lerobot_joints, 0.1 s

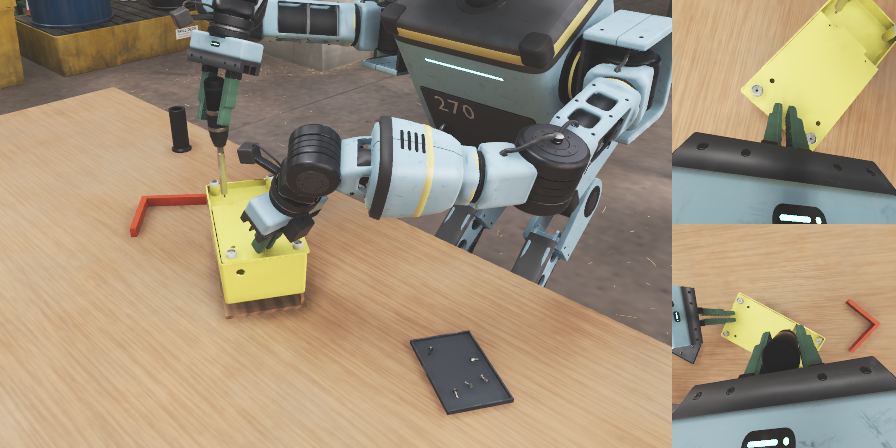R joints 128 32 -70 91 -100 99 -134, 608 -163 280, 36 6 -93, 17 -99 0, 33. L joints 114 13 -76 59 -78 73 -48, 646 -6 131, 0 -56 -83, -100 -1 1, 7. Torso joints 339. Base. Camera 1160 668 656, -61 -61 -51, -71 70 0
{"right_j1.pos": 128.0, "right_j2.pos": 32.4, "right_j3.pos": -70.4, "right_j4.pos": 90.8, "right_j5.pos": -100.1, "right_j6.pos": 98.6, "right_j7.pos": -133.6, "right_grip.pos": 30, "left_j1.pos": 114.1, "left_j2.pos": 13.2, "left_j3.pos": -75.6, "left_j4.pos": 58.8, "left_j5.pos": -78.1, "left_j6.pos": 73.4, "left_j7.pos": -48.2, "left_grip.pos": 7, "t1.pos": 338.5, "forward.pos": 0.0, "left.pos": 0.0, "turn_left.pos": 0.0}

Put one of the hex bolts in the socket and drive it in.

{"right_j1.pos": 127.9, "right_j2.pos": 32.5, "right_j3.pos": -70.4, "right_j4.pos": 91.0, "right_j5.pos": -100.2, "right_j6.pos": 98.5, "right_j7.pos": -133.3, "right_grip.pos": 0, "left_j1.pos": 114.1, "left_j2.pos": 13.2, "left_j3.pos": -75.6, "left_j4.pos": 58.7, "left_j5.pos": -78.1, "left_j6.pos": 73.5, "left_j7.pos": -48.2, "left_grip.pos": 8, "t1.pos": 338.6, "forward.pos": 0.0, "left.pos": 0.1, "turn_left.pos": 0.0}
